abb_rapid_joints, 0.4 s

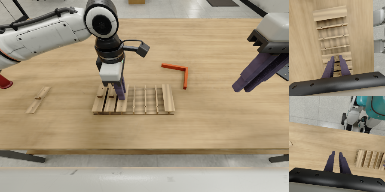R joints 99 63 -69 122 -71 111 -116, 347 -268 168, 0 0 -100, 0 100 0, 18. L joints 84 28 -78 108 88 -101 -11, 409 85 52, 0 0 -100, -100 0 0, 21. Torso joints 214. Base. Camera 142 0 412, 58 0 -82, 0 -100 0
T_ROB_R: MoveAbsJ [98.6,62.5,-69.2,121.5,-70.7,111.5,-116.3], vmax, fine, tool0;
T_ROB_R: g_MoveTo 18.1;
T_ROB_L: MoveAbsJ [84.3,28.1,-77.5,107.6,88.1,-100.9,-11.2], vmax, fine, tool0;
T_ROB_L: g_MoveTo 20.8;
Set_torso [214.1];
Set_base [0.0,0.0,0.0];

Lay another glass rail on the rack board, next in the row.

T_ROB_R: MoveAbsJ [98.0,62.6,-69.0,121.7,-71.0,111.3,-116.3], vmax, fine, tool0;
T_ROB_L: MoveAbsJ [90.7,32.9,-77.6,108.4,94.7,-101.9,-14.4], vmax, fine, tool0;
T_ROB_L: g_MoveTo 25.8;
Set_torso [216.7];
Set_base [-0.1,0.0,0.0];
